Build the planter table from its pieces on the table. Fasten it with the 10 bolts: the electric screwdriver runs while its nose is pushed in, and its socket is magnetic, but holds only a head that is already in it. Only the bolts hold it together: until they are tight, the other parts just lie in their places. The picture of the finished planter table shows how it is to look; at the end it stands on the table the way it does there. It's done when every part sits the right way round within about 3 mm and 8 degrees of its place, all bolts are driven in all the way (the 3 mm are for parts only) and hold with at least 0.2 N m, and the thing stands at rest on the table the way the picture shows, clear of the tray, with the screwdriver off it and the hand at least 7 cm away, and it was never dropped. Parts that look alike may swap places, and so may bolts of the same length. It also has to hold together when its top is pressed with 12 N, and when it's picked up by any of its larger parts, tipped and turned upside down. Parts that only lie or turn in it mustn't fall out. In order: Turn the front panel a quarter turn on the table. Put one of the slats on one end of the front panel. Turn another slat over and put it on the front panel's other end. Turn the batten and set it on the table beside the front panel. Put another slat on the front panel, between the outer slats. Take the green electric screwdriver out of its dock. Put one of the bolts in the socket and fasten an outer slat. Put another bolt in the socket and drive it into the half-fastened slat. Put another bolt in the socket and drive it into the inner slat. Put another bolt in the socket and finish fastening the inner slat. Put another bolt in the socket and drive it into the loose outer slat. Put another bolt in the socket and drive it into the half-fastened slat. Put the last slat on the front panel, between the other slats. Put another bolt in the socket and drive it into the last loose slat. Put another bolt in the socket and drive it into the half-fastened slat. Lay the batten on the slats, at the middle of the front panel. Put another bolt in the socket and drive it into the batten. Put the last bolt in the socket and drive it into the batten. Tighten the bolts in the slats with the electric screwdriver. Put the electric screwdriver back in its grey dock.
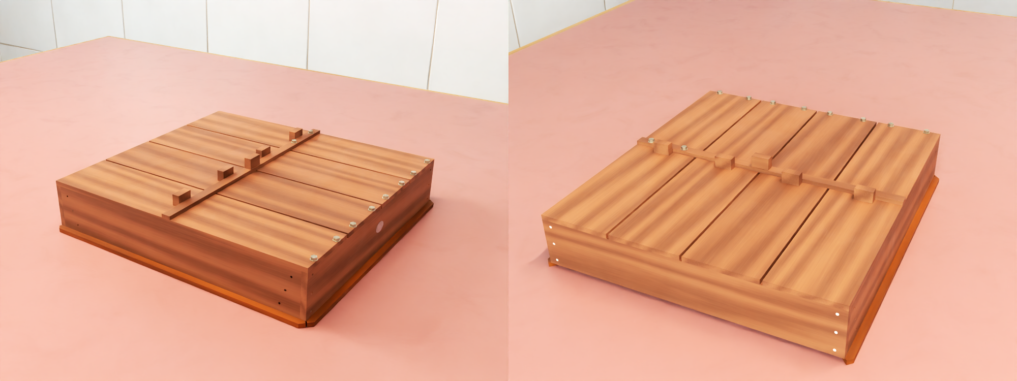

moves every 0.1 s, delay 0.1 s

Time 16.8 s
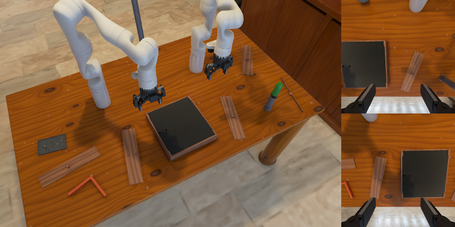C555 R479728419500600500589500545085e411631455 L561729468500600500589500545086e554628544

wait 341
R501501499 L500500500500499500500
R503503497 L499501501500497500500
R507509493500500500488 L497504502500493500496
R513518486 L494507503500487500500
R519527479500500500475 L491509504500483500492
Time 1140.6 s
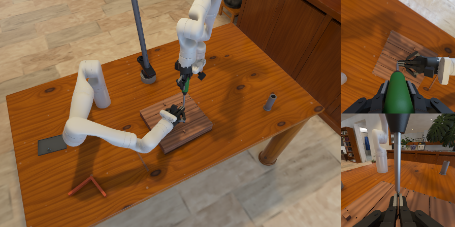C555 R518773450553525581584500445002e406718379 L519730453499600499445498416037e553632524

L500501499
R500499500 L500501500500510500500e508502496
L500500501500525500500e518504492
L501500501500533500500e525507489
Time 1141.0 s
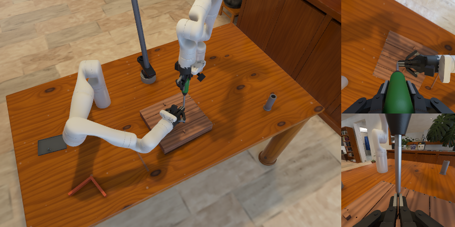C555 R518773449553525581584500445002e406717379 L519730453499600499436498423037e554633523

L502501501500535500500e530510485
L501500501500536500500e533513481
L501500501500537500500e535518478
L501500500501528500500e527516481
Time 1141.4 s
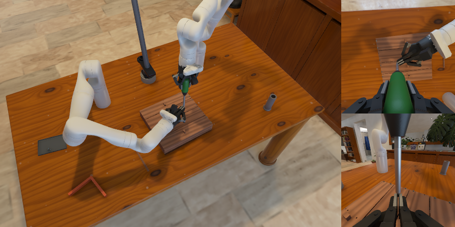C555 R519773449553525581584500445002e406717379 L520730453499600499406498467037e566637517

L501500499501512501500
L500500499500492500500e493496504
L499500500500475500500e475486516
L499500500500465499500e465482521
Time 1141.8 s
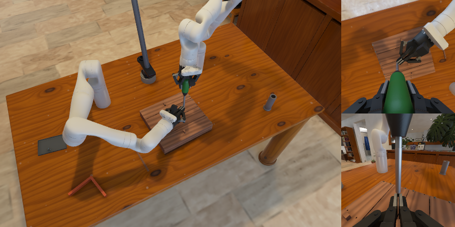C555 R518773449553524581584500445002e406717379 L520731453497600500404498474037e572640513

L499499500499463499500e465485520
L499499500499464499500e469488517
L499499500499465499500e471491514
L500500499499474500500e479495509
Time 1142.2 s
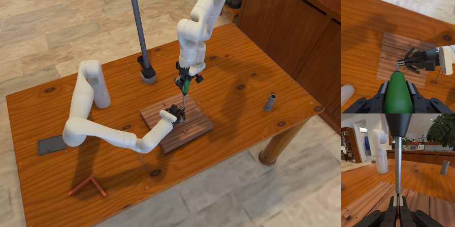C555 R518773449553525581584500445001e406718379 L520731453499600499432498427037e558634521

L498499498498488501500
R500501501
L499498499
hold
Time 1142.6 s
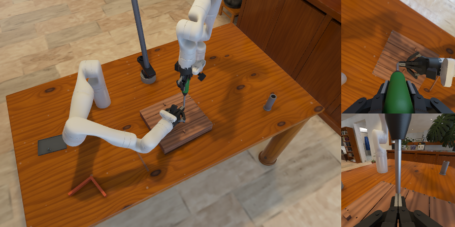C555 R518773449553524581584500445000e406717379 L520731453499600499446499416037e553633523

hold
hold
hold
hold
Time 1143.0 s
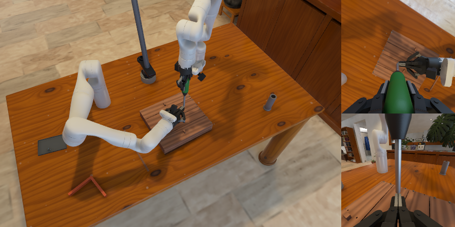C555 R518773449553524581584500445000e406717379 L520731453499600499445499416037e553633523

hold
hold
hold
hold
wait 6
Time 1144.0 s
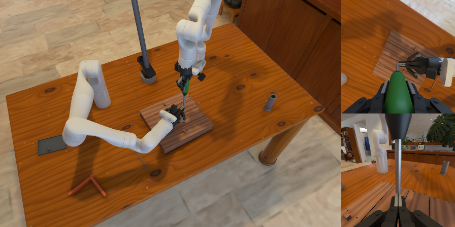C555 R518773449553524581584500445000e406718379 L520731453499600499445499416037e553633523

hold
hold
hold
hold
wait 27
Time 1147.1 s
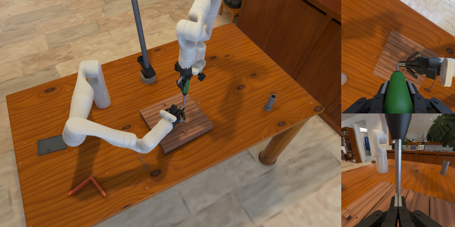C555 R518773449553524581584500445000e406718379 L520731453499600499445499416037e553633523

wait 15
R500501501500500500514
R500501501500500500503
hold
R501500500 L501499501500500500500
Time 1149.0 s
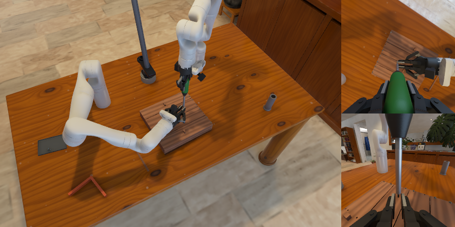C555 R518773450553524581584500445007e406718379 L519731452499600498445498416037e553633523

hold
L500496500
L499491500
L499488500
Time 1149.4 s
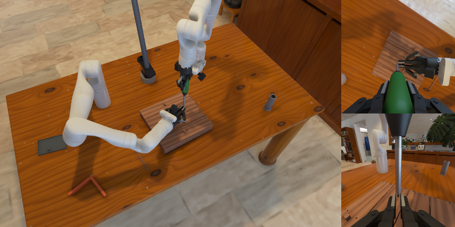C555 R518773450553524581584500445008e406718379 L520730452499600498445498416037e553632523

L500488500
L500492500
hold
hold
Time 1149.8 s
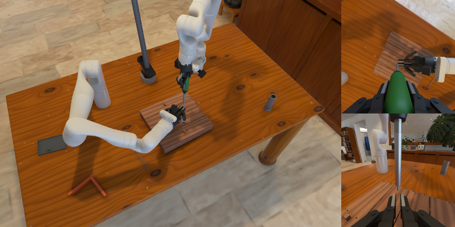C555 R518773450553524581584500445008e406718379 L519726452499600498445498416037e553632524

hold
hold
hold
hold
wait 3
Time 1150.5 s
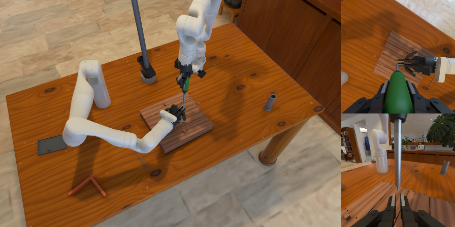C555 R518773450553524581584500445008e406718379 L519726452499600498445498416037e553632524

hold
hold
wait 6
R499500499 L502499500
R498500498 L505498501
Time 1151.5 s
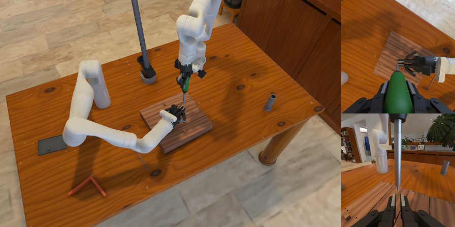C555 R518773450553524581584500445008e406718379 L519726452499600498445498416037e553632524

R496500494499500501500 L514499501
R494500489498501502500 L525502502
R493501486495504506507 L535509502
R492503486490507511500 L540517503
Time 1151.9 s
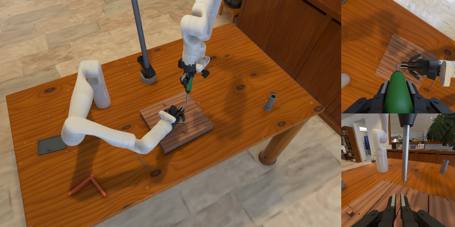C555 R517773447553526580583500445008e404716379 L525727453499600499445498416037e554632526

R494503488486510515515 L541524504
R495504489484514518500 L537528504
R496503491483516518507 L527527503
R497503490482518517500 L517523501
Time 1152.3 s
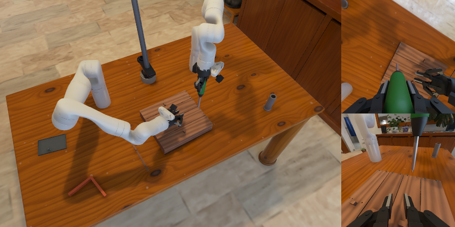C555 R514774442556551565573506432023e403690387 L542737454498600499445498416037e558631528

R497504490483517513503 L508516500
R497504493487514509500 L502508501
R498505495492509506500 L500503500
R500505499496504503500
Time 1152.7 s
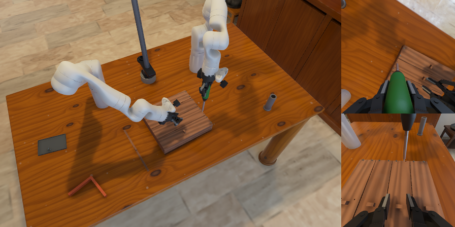C555 R513776437556574537554501416034e411663404 L547745455499600499445498416037e560632526

R500505500 L500499500
R500503501
hold
hold
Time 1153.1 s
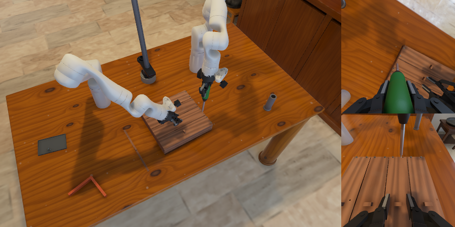C555 R513778437555577532551500414034e413660407 L547745455499600498445498416037e560632526

hold
hold
hold
hold
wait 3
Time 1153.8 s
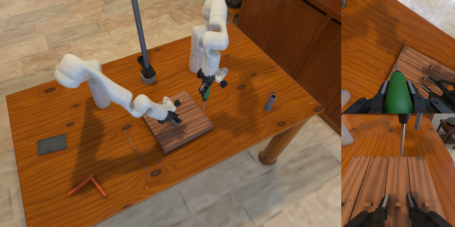C555 R513778437555577532551500414034e413661407 L547745455499600498445498416037e560632526

hold
hold
hold
hold
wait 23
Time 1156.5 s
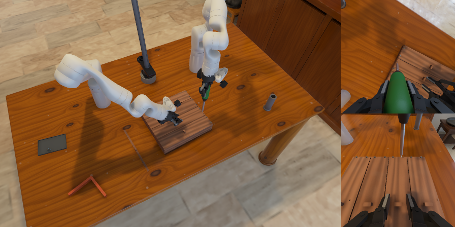C555 R513778437555577532551500414034e413661407 L547745455499600498445498416037e560632526

hold
hold
hold
hold
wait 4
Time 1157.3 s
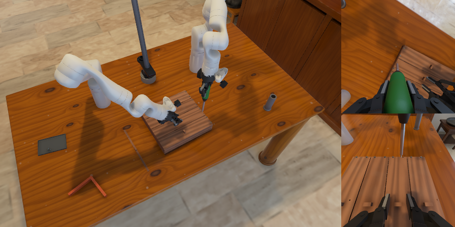C555 R513778437555577532551500414034e413661407 L547745455499600498445498416037e560632526

hold
hold
hold
hold
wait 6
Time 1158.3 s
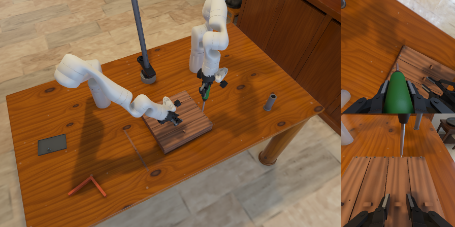C555 R513778437555577532551500414034e413661407 L547745455499600498445498416037e560632526

hold
hold
hold
hold
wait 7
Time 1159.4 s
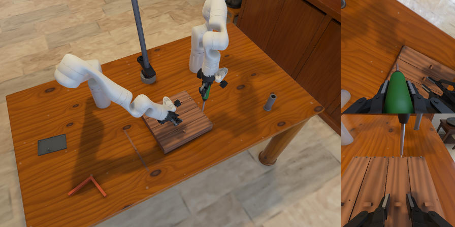C555 R513778437555577532551500414034e413661407 L547745455499600498445498416037e560632526

hold
hold
hold
hold
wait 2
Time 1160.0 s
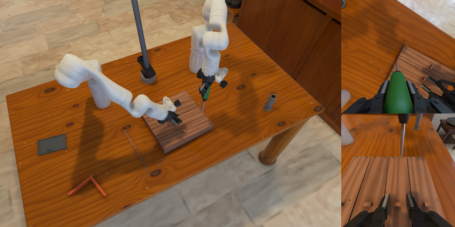C555 R513778437555577532551500414034e413661407 L547745455499600498445498416037e560632526

hold
hold
hold
hold
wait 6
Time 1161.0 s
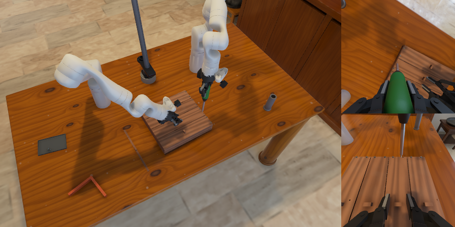C555 R513778437555577532551500414034e413661407 L547745455499600498445498416037e560632526

hold
hold
hold
hold
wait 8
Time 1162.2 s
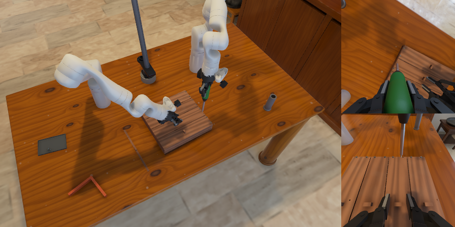C555 R513778437555577532551500414034e413661407 L547745455499600498445498416037e560632526

hold
hold
hold
hold
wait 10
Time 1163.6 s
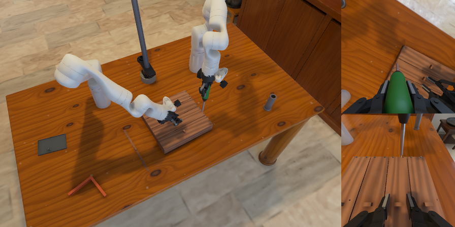C555 R513778437555577532551500414034e413661407 L547745455499600498445498416037e560632526

hold
hold
hold
hold
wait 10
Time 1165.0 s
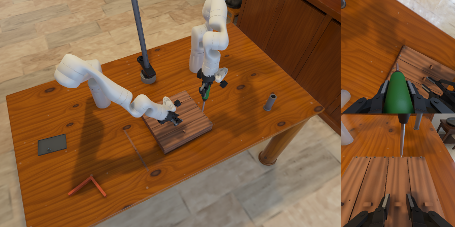C555 R513778437555577532551500414034e413661407 L547745455499600498445498416037e560632526

hold
hold
hold
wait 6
R500501500 L501499499
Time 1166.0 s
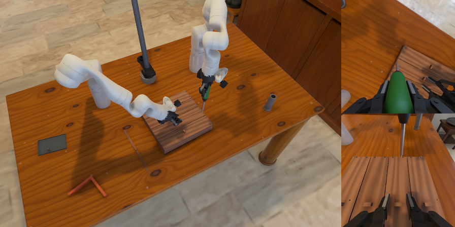C555 R513778437555577532551500414034e413661407 L547745455499600498445498416037e560632526

R499503500 L503500498
R499506500 L505501497
R499509500 L505501497
R499511500 L503501498
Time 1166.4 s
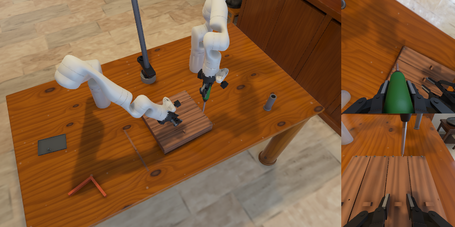C555 R513779437555577532551500414034e414662406 L548745454499600499445498416037e561632526

R499510500
R500507499 L500501500
R500505500 L500501500
R500503500500500500486 L500502500
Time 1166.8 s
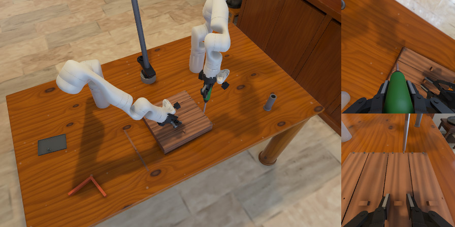C555 R512783437555577533551500414034e414665403 L549746453499600498445498416037e561633525

L500502500
hold
hold
hold
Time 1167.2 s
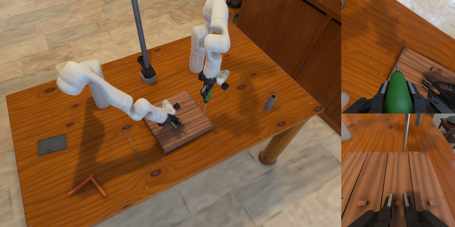C555 R512784437555577532551500414020e415665403 L549747453499600498445498416037e561633524

hold
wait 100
L498500499500500499500
L496502498501500497500
L496504498502500497500
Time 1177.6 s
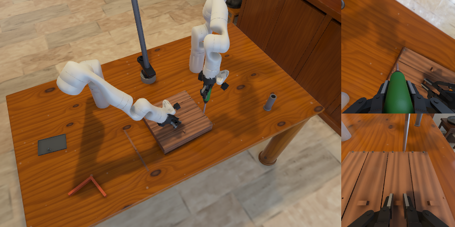C555 R512784437555577533551500414020e415665403 L548747453500600499445499416037e561633524

L498504499
L500506500
L499509501
L499509501
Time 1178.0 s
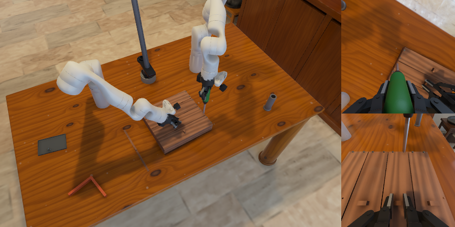C555 R512784437555577533551500414020e415665403 L547749452502600500445501416037e560634522

hold
hold
L501507501
L501507501
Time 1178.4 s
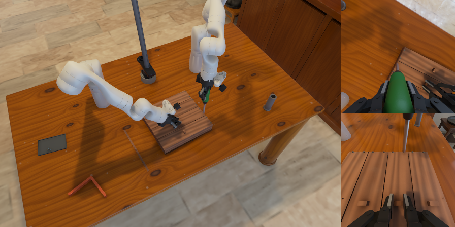C555 R512784437555577533551500414020e415665403 L547749452502600500445501416037e560634521

hold
hold
L501507501
hold
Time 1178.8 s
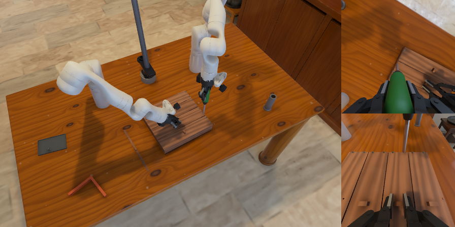C555 R512784437555577533551500414020e415665403 L547750452502600500445501416037e560634521

hold
L500506501
L500506501
hold
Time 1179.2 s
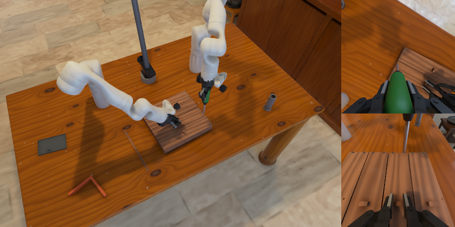C555 R512784437555577533551500414020e415665403 L547750452502600500445501416037e560634521

hold
hold
hold
L500505501
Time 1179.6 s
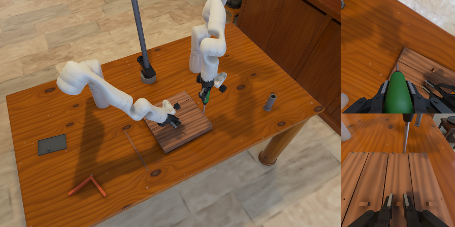C555 R512784437555577533551500414020e415665403 L547750452502600500445501416037e560634521

hold
hold
hold
hold
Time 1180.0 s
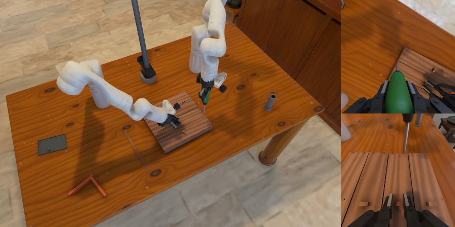C555 R512784437555577533551500414020e415665403 L547750452502600500445501416037e560634521

hold
hold
L500505501
L501505502
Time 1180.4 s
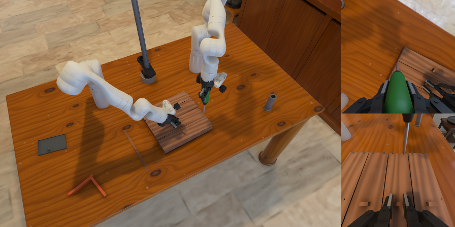C555 R512784437555577533551500414020e415665403 L547750452502600500445501416037e560634521

hold
hold
L500505501
hold
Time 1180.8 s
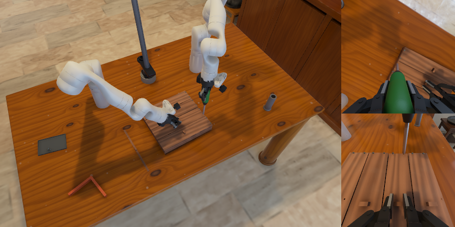C555 R512784437555577533551500414020e415665403 L547751453502600500445501416037e560634521

hold
hold
hold
hold
